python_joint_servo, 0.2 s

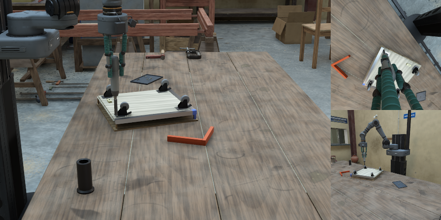R joints 11 37 21 118 -13 48 31, 423 -266 213, -1 0 -100, -100 3 1, 33. Torso joints 787. Base. Camera 585 -1926 649, 1 94 -33, 100 -1 -1
arm.servo_j([0.196, 0.645, 0.365, 2.055, -0.235, 0.843, 0.540])
arm.gripper.move(0.033)
torso.move(0.787)
base.move(0.000, 0.000, 0.000)

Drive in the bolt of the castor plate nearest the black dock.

arm.servo_j([0.187, 0.654, 0.363, 2.054, -0.236, 0.847, 0.582])
arm.gripper.move(0.019)
